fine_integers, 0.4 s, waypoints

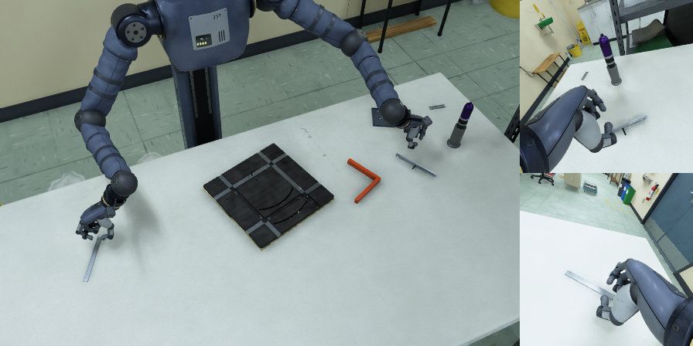R 464 -518 56, 27 -12 -95, -43 -90 -1, 12, tips 17 27 106, 18 66 107, 6 43 74, -10 40 66, -21 39 60. L 565 548 106, 28 14 -95, 44 -90 -1, 13, tips 17 -27 107, 17 -67 108, 6 -43 74, -9 -40 66, -21 -39 60. Base. Camera 1427 -424 1369, -58 27 -77, 41 91 0
46430,-51766,5556,29772,-6671,4581,1242,1708,2744,10629,1751,6629,10743,634,4345,7449,-968,4007,6582,-2132,3895,5958,56476,54777,10627,-29483,-6901,-4669,1276,1747,-2714,10655,1723,-6652,10810,650,-4328,7410,-945,-3994,6568,-2121,-3895,5977,0,0,0

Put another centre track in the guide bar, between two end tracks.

46861,-53547,2927,29304,-7542,4625,1171,1710,2745,10623,1748,6640,10748,632,4345,7479,-970,4012,6631,-2081,3896,5962,56471,54760,10622,-29482,-6902,-4667,1286,1702,-2696,10702,1705,-6648,10802,647,-4330,7421,-949,-3999,6563,-2130,-3900,5953,1,-2,-1
